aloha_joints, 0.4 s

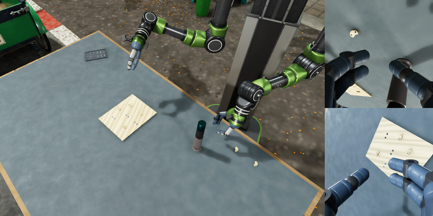R joints 68 -4 115 72 -81 100, 402 -541 257, 62 -9 -78, -77 -27 -58, 26, tips 0 -22 146, 12 21 147, -12 21 147. L joints -35 -4 101 -17 -69 -98, 439 -59 99, 3 -49 -87, 81 52 -26, 26, tips 0 22 146, 12 -21 147, -12 -21 146. Torso joints 698. Base. Camera 1097 -28 992, -56 -28 -78, -44 90 0
[-0.613, -0.064, 1.767, -0.303, -1.202, -1.708, 0.21, 0.000, 0.022, 0.146, 0.012, -0.021, 0.147, -0.012, -0.021, 0.146, 1.189, -0.075, 2.013, 1.256, -1.408, 1.744, 0.20, 0.000, -0.022, 0.146, 0.012, 0.021, 0.147, -0.012, 0.021, 0.147, 0.698, 0.000, 0.000, 0.000]

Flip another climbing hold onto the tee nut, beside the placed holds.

[-0.874, 0.058, 1.621, -0.460, -1.182, -2.086, 0.21, 0.000, 0.023, 0.146, 0.012, -0.021, 0.147, -0.012, -0.021, 0.146, 1.190, -0.075, 2.013, 1.257, -1.409, 1.743, 0.20, 0.000, -0.022, 0.146, 0.012, 0.020, 0.147, -0.012, 0.020, 0.147, 0.698, 0.000, 0.000, 0.000]
